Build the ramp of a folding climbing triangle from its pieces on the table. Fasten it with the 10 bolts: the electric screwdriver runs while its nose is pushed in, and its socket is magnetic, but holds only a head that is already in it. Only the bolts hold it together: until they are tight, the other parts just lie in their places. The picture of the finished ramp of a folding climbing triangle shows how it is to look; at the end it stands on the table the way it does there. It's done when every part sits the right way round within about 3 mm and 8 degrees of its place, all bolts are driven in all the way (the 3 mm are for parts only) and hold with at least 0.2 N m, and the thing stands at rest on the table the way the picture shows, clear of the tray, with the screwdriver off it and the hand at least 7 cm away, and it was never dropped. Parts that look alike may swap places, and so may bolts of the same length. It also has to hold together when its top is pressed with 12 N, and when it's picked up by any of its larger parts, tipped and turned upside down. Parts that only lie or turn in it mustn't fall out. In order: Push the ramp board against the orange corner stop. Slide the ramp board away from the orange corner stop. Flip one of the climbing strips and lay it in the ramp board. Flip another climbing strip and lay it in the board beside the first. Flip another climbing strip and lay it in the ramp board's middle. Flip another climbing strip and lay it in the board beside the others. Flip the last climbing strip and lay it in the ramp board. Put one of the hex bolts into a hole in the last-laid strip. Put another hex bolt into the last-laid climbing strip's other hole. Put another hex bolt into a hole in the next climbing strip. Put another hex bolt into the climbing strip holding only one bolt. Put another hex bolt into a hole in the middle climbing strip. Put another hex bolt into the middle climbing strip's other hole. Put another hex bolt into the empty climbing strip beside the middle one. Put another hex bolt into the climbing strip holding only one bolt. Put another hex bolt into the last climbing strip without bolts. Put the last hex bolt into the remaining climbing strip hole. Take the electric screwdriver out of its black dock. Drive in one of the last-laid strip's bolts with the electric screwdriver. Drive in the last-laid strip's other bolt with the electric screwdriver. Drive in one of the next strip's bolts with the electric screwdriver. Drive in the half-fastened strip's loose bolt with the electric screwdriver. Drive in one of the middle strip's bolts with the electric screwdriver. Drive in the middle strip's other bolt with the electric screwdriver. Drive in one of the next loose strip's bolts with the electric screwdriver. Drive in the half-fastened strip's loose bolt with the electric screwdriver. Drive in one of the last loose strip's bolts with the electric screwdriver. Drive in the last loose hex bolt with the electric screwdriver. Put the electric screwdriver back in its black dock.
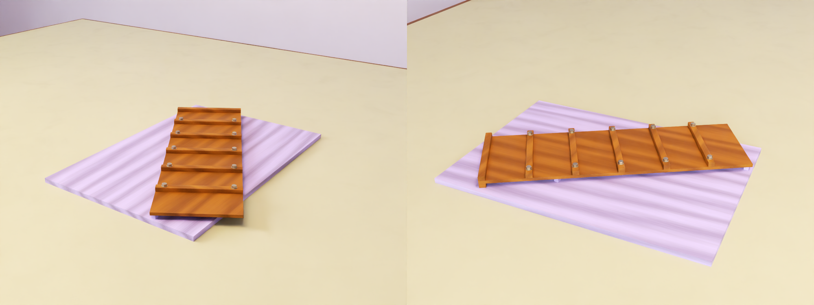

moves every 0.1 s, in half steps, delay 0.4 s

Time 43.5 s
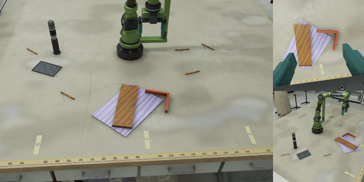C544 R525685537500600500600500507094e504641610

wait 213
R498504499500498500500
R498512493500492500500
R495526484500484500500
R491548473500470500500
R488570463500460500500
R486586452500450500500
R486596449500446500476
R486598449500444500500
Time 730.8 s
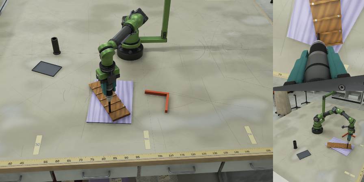C544 R477731489500600500586500550036e510675559

R504504501500500503500
R508502503498500506500
R512500504497500508500
R518498506495500514500
R524500508494500518500
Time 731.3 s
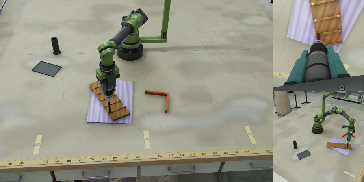C544 R477731489500600500587500550036e510675559

R527502511491500521500
R527502511491500521500
R526502509493500520500
R524502508493500520500
R524502508493500520500
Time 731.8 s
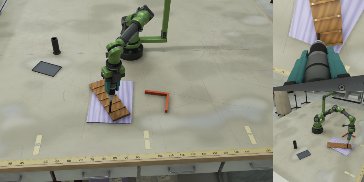C544 R481731490489599496586511549036e519672564

R524502508493500520500
R520500507495500516500
R515496507496500512500
R508492503498500506500
R504486501500500500500
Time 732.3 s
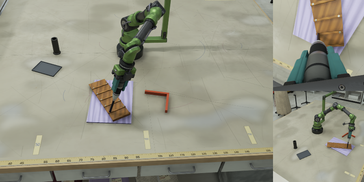C544 R487732493470595489582531548036e533670571

R503482500504500491500
R504482501507498480500e471490488
R505482504511498473500
R508484503513500467500
R508486503513500467500
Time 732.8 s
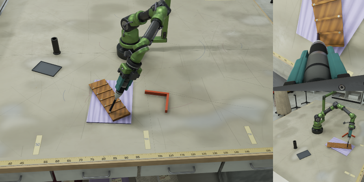C544 R491731494462591486579540546036e539671575

R508486503511500468500
R506490502509500474500
R503492500505500484500
R503494500502500491500
hold
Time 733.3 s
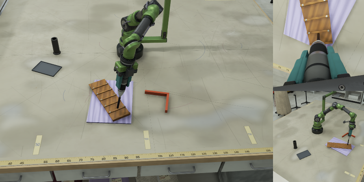C544 R492727495486599495586514550036e527668570

hold
hold
hold
hold
hold
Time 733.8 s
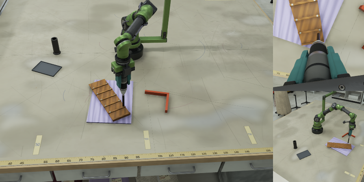C544 R493726495500600500587500550036e521667568

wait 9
R500500503
R501502508
R500506513
R501510516
R500510513
R500508507
R500506503
R502506501
R500506500
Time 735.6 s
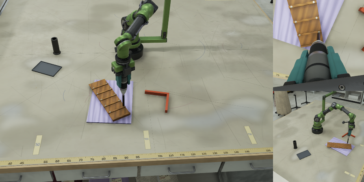C544 R493728497500600500587500550036e522666570

R500506500
R500508500
hold
R500506500
hold
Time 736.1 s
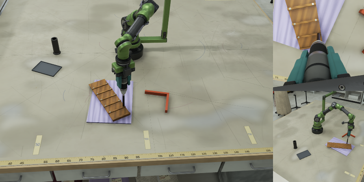C544 R493729498500600500587500550036e523666570

hold
R500506500
hold
R500508500
hold
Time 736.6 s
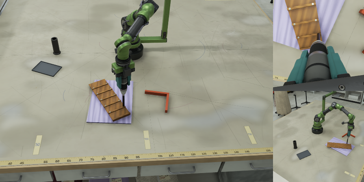C544 R493730498500600500587500550036e523666570

hold
hold
hold
hold
hold
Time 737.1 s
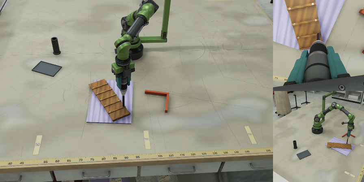C544 R493730498500600500587500550036e523666570

hold
hold
hold
hold
R500506500
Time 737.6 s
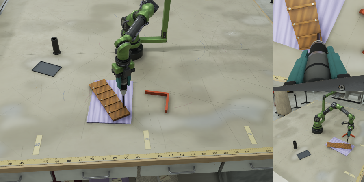C544 R493730498500600500587500550036e523666570

hold
R500508500
hold
R500508500
hold
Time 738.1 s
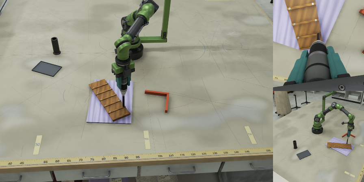C544 R493730498500600500587500550036e523666570

R500508500
hold
hold
R502508501
hold
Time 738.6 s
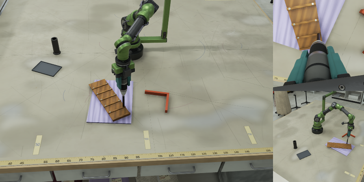C544 R493731498500600500587500550036e523666570

hold
R500508500
hold
hold
hold
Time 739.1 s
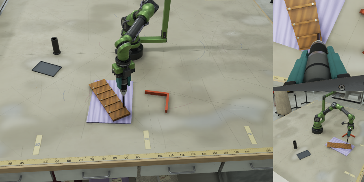C544 R493731498500600500587500550036e523666570

R500508500
hold
hold
R501508498
hold
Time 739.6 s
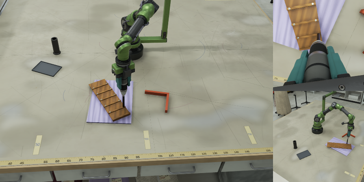C544 R493731498500600500587500550036e523666570

hold
R502508501
hold
hold
hold
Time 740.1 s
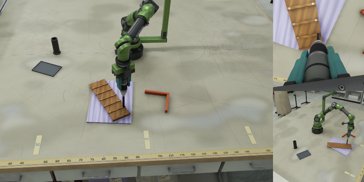C544 R493731498500600500586500551036e523666570

hold
hold
hold
hold
hold
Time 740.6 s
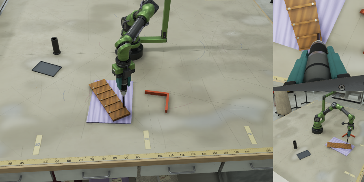C544 R494731498500600500587500550036e523666570

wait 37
R499506502
R498502503497500498500
R494500508495500494500
R490498510492500491500
R485500516487500487500
R483500519484500485500e489472527
R481502521482500484500
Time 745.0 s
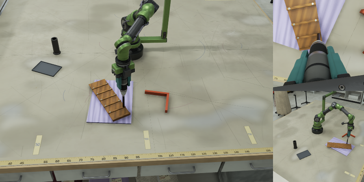C544 R493731499501600499587500550036e523666571

R481504521484500485500
R483504519484500485500
R483504519484500485500
R483504519484500485500
R487502517485500486500
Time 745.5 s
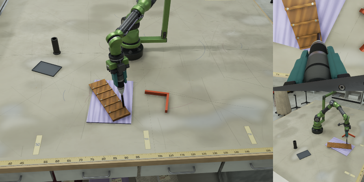C544 R489731503512598487586496550036e520659577

R489498514490500490500
R493490510495500494500
R495480504
R498468499506500505500
R504454495516500515500
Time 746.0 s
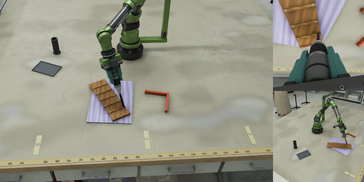C544 R485733508525593472586492551036e513652583

R498444503520500520500
R480444523519502517500
R460452542514504511500e497490518
R443462562508506506500
R430468575505506504500
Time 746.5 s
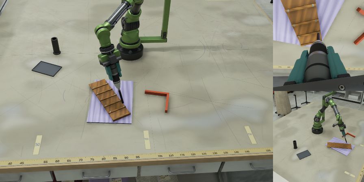C544 R484726509523594475586492551036e513651585

R427472580506506502500
R425474581506506502500
R425474581504508501500e471482541
R424476583503508502500
R425476581503506502500
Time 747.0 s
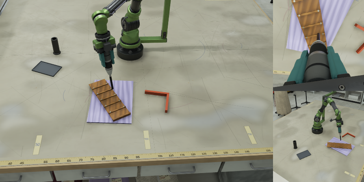C544 R473715522513598486588496547036e511647592

R427478580506506502500
R427478580506506502500
R427480580503506502500
R424480580503506502500e486500499
R424482580505508504500
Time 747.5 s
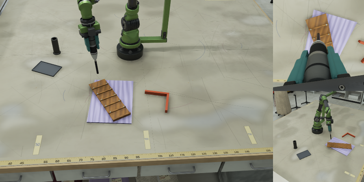C544 R453709544510599489591496541036e503643604

R425484581505508504500
R427486583503506502500
R427488583505506504500
R427490583505506504500
R425490581505506504500
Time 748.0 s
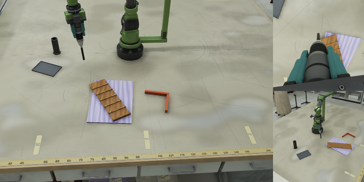C544 R433704565507599492594496535036e497642606

R423492582503508502500
R424492583503508502500e433524472
R426494584505508504500
R425496581505506504500
R427500580505506504500
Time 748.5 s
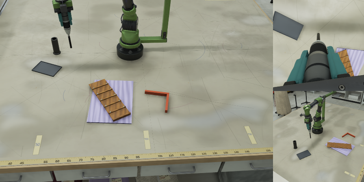C544 R413701588505600495596497529036e488645600

R432504576504506505500
R443518565502506504500
R460534542
R477552523502502501500e477518490
R491568508
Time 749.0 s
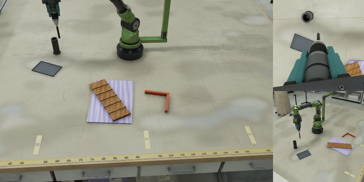C544 R393700610502600498597498523036e468652597

R500576500
R502580497
R501578498e493516477
R501568498
R501552498
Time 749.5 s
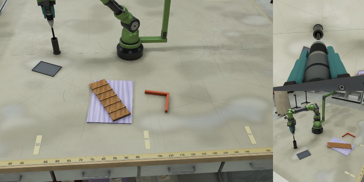C544 R384712620501600499598499520036e457658597

R500534500
R500522500
R500512500
hold
R500502500
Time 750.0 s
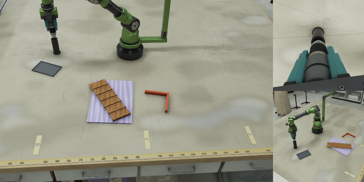C544 R384731620501600500598499520036e455662593

hold
hold
hold
R502502501500500500526
R502504501
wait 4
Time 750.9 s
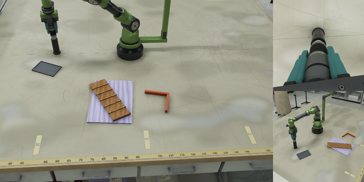C544 R384734620500600500598500520036e455663592

hold
R498496499
R500490500
R500474500
R500456500
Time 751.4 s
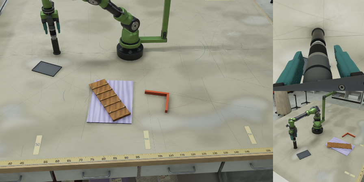C544 R384735620501600500598500520062e455663592

R500432500e513486510
R500410500
R500404500
R500410503
R499430502
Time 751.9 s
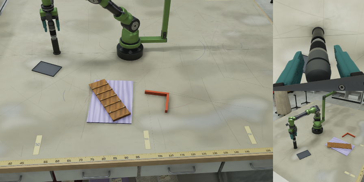C544 R384730620501600500598500520062e456661593

R497452500
R498474499e496502502
hold
hold
hold
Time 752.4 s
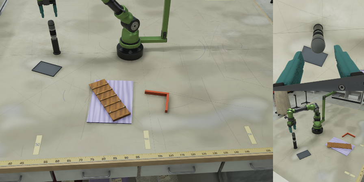C544 R384707620500600500598500520062e458657599

hold
hold
hold
hold
hold
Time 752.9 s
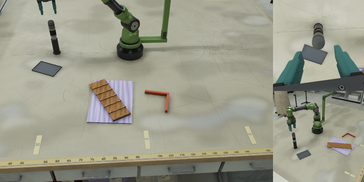C544 R384703620500600500598500520062e457657599

hold
hold
hold
hold
hold
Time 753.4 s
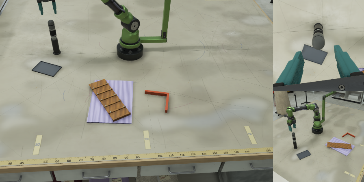C544 R384703620500600500598500520062e457657599

done
